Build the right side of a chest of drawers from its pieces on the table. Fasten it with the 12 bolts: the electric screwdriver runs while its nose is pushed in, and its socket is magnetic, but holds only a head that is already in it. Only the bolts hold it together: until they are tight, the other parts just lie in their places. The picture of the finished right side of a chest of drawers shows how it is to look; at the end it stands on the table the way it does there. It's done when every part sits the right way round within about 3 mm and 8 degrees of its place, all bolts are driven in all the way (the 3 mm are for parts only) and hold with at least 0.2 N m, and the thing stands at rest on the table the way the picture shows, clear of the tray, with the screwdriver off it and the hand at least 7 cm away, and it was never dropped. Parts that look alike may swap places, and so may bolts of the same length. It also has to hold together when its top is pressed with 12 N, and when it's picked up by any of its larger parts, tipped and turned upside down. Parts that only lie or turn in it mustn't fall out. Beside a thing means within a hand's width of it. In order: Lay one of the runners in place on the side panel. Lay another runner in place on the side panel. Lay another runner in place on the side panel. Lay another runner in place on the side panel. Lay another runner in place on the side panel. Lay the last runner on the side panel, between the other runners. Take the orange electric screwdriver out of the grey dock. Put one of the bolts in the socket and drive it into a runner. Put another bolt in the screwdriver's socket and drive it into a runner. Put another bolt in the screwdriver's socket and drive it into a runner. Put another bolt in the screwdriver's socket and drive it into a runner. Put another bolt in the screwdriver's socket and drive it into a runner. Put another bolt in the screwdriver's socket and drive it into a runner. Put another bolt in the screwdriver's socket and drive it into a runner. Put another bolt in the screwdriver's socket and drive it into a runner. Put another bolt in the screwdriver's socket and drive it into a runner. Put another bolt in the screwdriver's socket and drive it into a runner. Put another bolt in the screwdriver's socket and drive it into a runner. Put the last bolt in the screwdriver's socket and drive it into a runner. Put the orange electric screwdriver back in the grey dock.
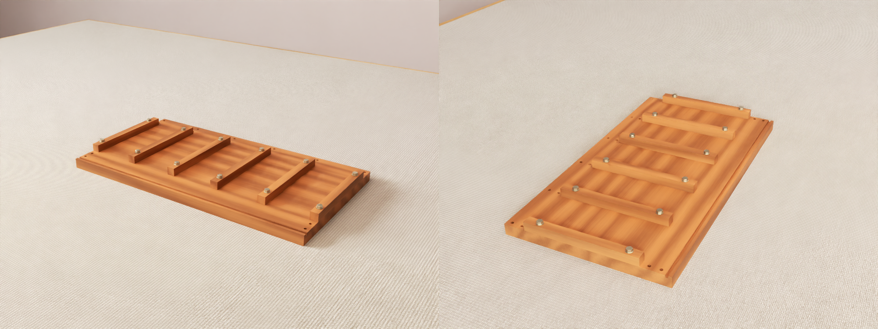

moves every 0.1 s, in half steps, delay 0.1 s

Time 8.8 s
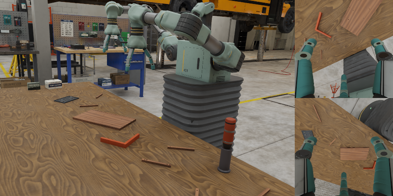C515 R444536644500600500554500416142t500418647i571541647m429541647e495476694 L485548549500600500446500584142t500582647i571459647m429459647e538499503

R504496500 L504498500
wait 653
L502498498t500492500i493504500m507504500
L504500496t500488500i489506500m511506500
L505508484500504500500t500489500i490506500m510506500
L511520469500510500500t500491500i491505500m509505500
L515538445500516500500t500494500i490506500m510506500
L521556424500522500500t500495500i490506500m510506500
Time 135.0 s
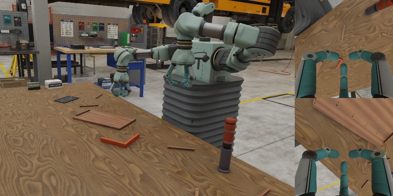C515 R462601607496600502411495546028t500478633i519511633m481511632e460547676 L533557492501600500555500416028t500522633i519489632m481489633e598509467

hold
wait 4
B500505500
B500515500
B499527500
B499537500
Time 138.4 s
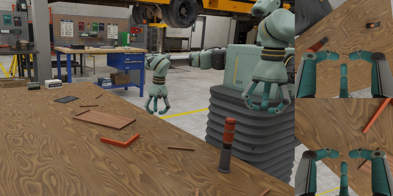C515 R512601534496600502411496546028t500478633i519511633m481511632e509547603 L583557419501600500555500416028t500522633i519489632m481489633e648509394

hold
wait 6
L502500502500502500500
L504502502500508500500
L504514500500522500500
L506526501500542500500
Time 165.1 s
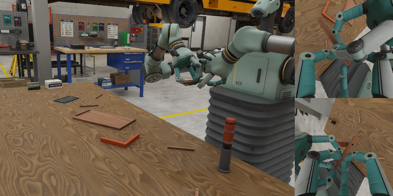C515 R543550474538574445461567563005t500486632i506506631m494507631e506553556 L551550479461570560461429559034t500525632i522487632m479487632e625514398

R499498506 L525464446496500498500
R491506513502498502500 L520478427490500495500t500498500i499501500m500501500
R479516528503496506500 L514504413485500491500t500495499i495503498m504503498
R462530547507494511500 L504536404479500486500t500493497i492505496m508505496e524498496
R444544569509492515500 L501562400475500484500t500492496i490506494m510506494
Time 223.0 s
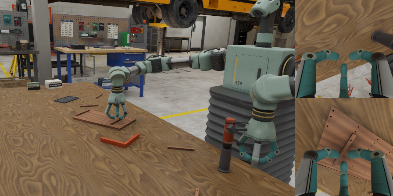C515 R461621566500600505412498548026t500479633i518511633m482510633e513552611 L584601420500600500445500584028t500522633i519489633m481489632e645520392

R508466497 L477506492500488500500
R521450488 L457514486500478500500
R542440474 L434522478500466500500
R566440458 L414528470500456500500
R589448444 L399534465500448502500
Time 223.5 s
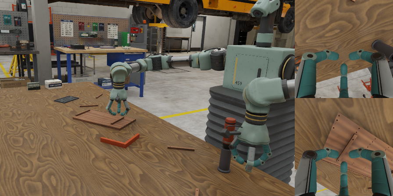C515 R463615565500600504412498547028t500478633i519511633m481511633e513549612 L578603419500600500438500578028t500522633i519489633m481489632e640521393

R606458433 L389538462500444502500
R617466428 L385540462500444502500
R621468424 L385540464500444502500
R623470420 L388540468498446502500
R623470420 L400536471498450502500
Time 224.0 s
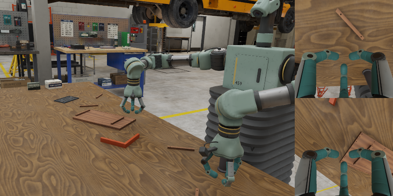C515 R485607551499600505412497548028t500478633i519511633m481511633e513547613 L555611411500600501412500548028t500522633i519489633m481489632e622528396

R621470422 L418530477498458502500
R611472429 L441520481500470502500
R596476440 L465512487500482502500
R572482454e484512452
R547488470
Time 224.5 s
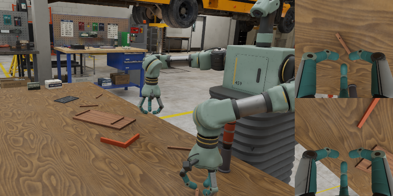C515 R506602537499600505412497548028t500478633i519511633m481511633e510548605 L541617407500600500403500526028t500522633i519489633m481489632e608534403

R525492484
hold
hold
hold
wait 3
R502498500
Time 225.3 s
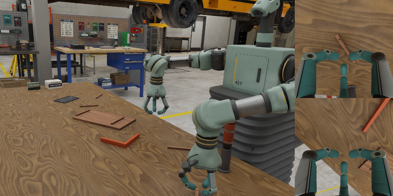C515 R510601534500600504412498548028t500478633i519511633m481511633e508549601 L540617407499600500403499525028t500522633i519489633m481489632e607535403

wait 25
L502498502
L500502502
L500514504
L499526506500498500500
L499538506
L497546506
L500544504
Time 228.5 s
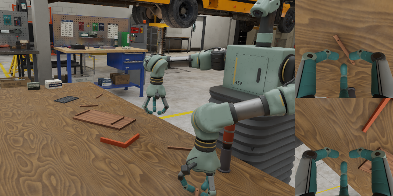C515 R510601534500600504412498548028t500478633i519511633m481511633e508549601 L540620407500600500403500524028t500522633i519489633m481489632e606537403

L500536504
L502528502
L502518500
L502512500
hold
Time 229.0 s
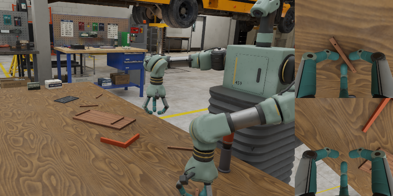C515 R510601534500600504412498548028t500478633i519511633m481511633e508549601 L539627408500600500403500524028t500522633i519489633m481489632e605542404

hold
Lt500496500i497502500m503502500
Lt500495500i496502500m504502500
Lt500495500i496502500
Lt500496500i496502500m504502500
Lt500497500i496502500m504502500
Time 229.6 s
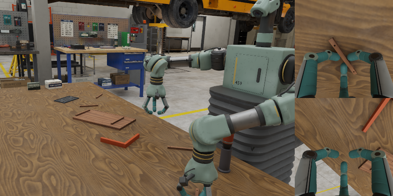C515 R510601534500600504412498548028t500478633i519511633m481511633e508549601 L539629408499600500403499524020t500518632i516491632m484491632e605542405

Lt500497500i496502500m504502500
Lt500501500i496502500m504502500
L504500500i496503500m499500500
Li496503500
Li496503500
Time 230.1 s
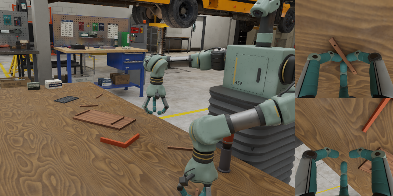C515 R510601534500600504412498548028t500478633i519511633m481511633e508549601 L539629408500600500403500524013t500516632i511493632m489493632e605542405

Lt500498499i499501499m503502499
Lt500494497i496503496m507504496
Lt500492495i493505493m511506493
Lt500492496i492506494
Li492506494m507506495
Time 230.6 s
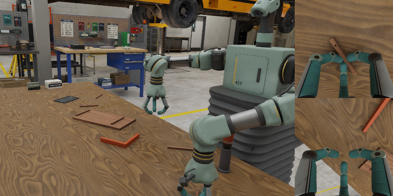C515 R510601534500600504412498548028t500478633i519511633m481511633e508549601 L539629408500600500403500524009t500516632i508494631m491494631e605543405

Li494506495
Li494506494
Lt500492496
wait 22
L502494502
L502486502
L502468502
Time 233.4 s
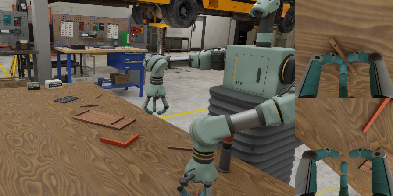C515 R510601534500600504412498548028t500478633i519511633m481511633e508549601 L539629408500600500403500524006t500515632i506494631m493494630e605543405

L499448508
L498430520500504500500
L494424542500508500500
L490428571500512500500
L483438599500516500500
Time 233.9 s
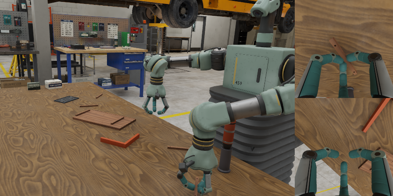C515 R510601534500600504412498548028t500478633i519511633m481511633e508549601 L539620410499600500403499525006t500515632i506494631m493494630e605537404

L480448619500520500500
L477456626500522500500
L477462628500524500500
L480472619500522500500
L485484601502518500500
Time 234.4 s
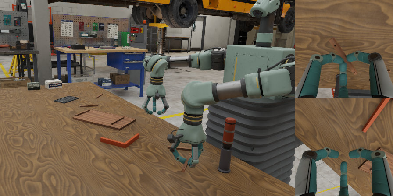C515 R510601534500600504412498548028t500478633i519511633m481511633e508549601 L534609434499600500408500539006t500515632i506494631m493494630e599530409

L489498575502512500500
L496512546
L500518524502504500500
L501516510
hold
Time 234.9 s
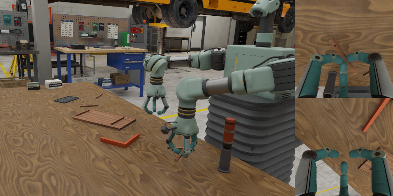C515 R510601534500600504412498548028t500478633i519511633m481511633e508549601 L532610446500600501411499546006t500515632i506494631m493494630e592530415

hold
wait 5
L504498498498500500500
hold
B500498500
B500493500
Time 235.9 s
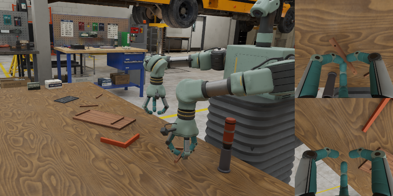C515 R510601534500600504412498548028t500478633i519511633m481511633e508549601 L532611446500600500411500546006t500515632i506494631m493494630e592530415

B500487500
B500479500
B500472500
B500465500
B500459499
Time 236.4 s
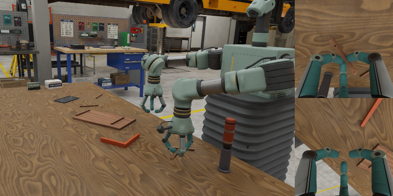C515 R507601538500600505412498548028t500478633i519511633m481511633e504549608 L529611451499600500411499546006t500515632i506494631m493494630e587530421

B500453499
B500448499
B500443500
B499438500
B499434500
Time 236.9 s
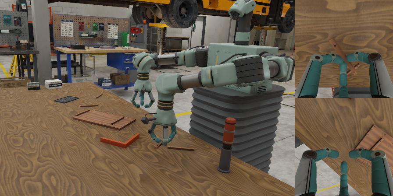C515 R493601560500600505412498548028t500478633i519511633m481511633e491549628 L514611473500600500411500546006t500515632i506494631m493494630e574530442

B500431499
B500429499
B500428499
B500427499
B500426499
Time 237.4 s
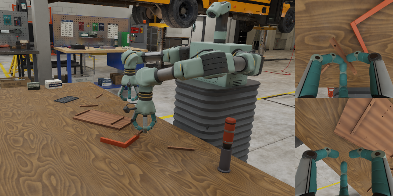C515 R476601587500600504412498548028t500478633i519511633m481511633e473549657 L497611499500600500411500546006t500515632i506494631m493494630e555530471

B500426499
B500427500
B500429499
B499432499
B499436499
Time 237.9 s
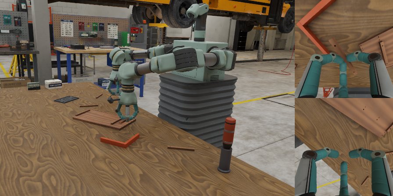C515 R456601618500600504412498548028t500478633i519511633m481511633e453549688 L477611531500600500411500546006t500515632i506494631m493494630e535530502

B500439500
B500444500
B500449500
B500454499
B500460499
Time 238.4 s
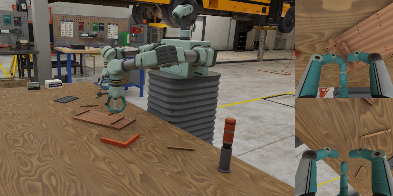C515 R438601647500600504412498548028t500478633i519511633m481511633e437549714 L459611559500600500412500547006t500515632i506494631m493494630e519530527

B500467500
B500474500
B500480500
B500487500
hold
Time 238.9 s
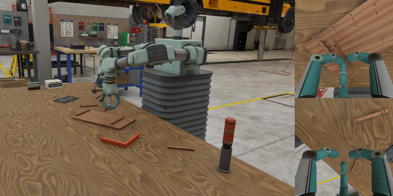C515 R430601660500600504413498548028t500478633i519511633m481511633e428549727 L450611573500600500412500547006t500515632i506494631m493494630e510530540

hold
hold
hold
hold
hold
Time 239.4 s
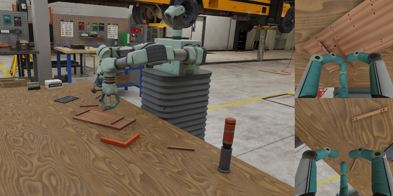C515 R429601661500600505412498548028t500478633i519511633m481511633e427549728 L450611573500600500412500547006t500515632i506494631m493494630e509530542

hold
hold
hold
hold
hold
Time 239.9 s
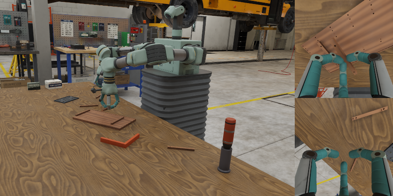C515 R429601661500600504413498548028t500478633i519511633m481511633e428549729 L450611574500600500412500547006t500515632i506494631m493494630e509530542

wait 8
L504504498
L506514497
L510528495
L513542493
L513548491502498500500
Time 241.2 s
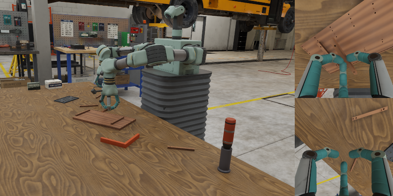C515 R429601661500600504412498548028t500478633i519511633m481511633e428549729 L450613573500600500412500547006t500515632i506494631m493494630e509532541

L513546491
L509536493
L508522495
hold
L504502498
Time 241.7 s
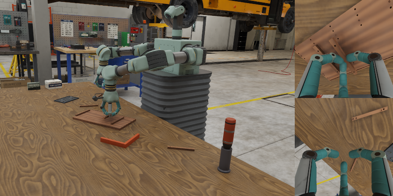C515 R429601661500600504412498548028t500478633i519511633m481511633e428549729 L452621572500600501411500546006t500515632i506494631m493494630e510537540

hold
hold
L502498500
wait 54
L500500500498500498500
L494500499495500494500
L490504501493500491500
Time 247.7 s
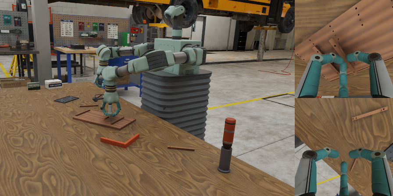C515 R429601661500600504412498548028t500478633i519511633m481511633e428549729 L452622572500600501411500546006t500515632i506494631m493494630e510538540

L488504501493502489500
L492506501
L496506500
L500506500498500498500
L502506498
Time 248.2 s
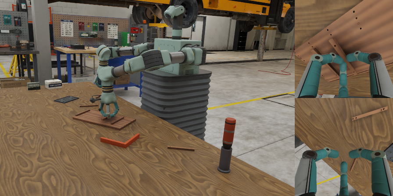C515 R429601661500600504412498548028t500478633i519511633m481511633e428549729 L450624572505600497412506547006t500515632i506494631m493494630e505538545

L504506500
L504504500
L504504500
L502502500
L502502500
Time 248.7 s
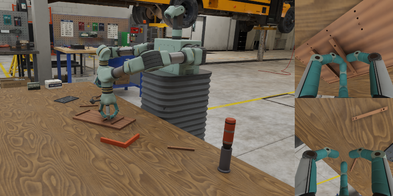C515 R429601661500600504412498548028t500478633i519511633m481511633e428549729 L450625572506600496412507546006t500515632i506494631m493494630e505539546

L502502500
L502502500
L504502500
hold
hold
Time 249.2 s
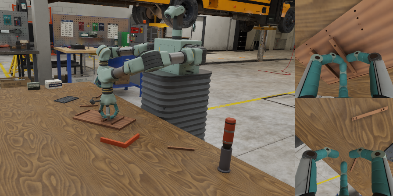C515 R429601661500600504412498548028t500478633i519511633m481511633e428549729 L450626572506600496412507546006t500515631i506494630m494494630e505539546

L502498500
hold
hold
hold
hold
hold
hold
hold
hold
Lt500493496
hold
hold
hold
hold
hold
hold
hold
hold
hold
hold
hold
hold
hold
hold
hold
hold
hold
Li494506494
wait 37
L504498498500498500500
hold
hold
L504500498500498500500
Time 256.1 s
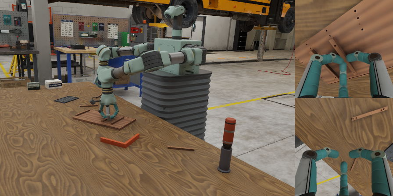C515 R429601661500600504412498548028t500478633i519511633m481511633e428549729 L450626572506600496411507546006t500515631i506494630m494494630e505539546

hold
hold
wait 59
Lt500496498i499503497m501503498
Lt500502500i506499500m494499501
Lt500505501i511496502m490496502
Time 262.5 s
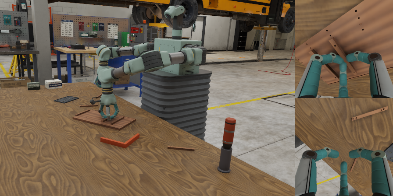C515 R429601661500600504412498548028t500478633i519511633m481511633e428549729 L450626572506600497411507545006t500515631i506494630m494494630e505539546

Lt500506501i511496502m489496503
Lt500505502i510497502m490497502
Lt500505502i504499501m496499501
Lt500504503i501500501
Lt500504503i499500500m501500500
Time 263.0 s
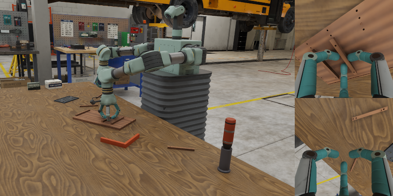C515 R429601661500600504412498548028t500478633i519511633m481511633e428549729 L450626572506600497411507545025t500519631i519490632m481490632e505539545

hold
Lt500504503i499500500
hold
Lt500504503
hold
Lt500504504
L502498502
L502492500
L502482500
L502474500
L502472500
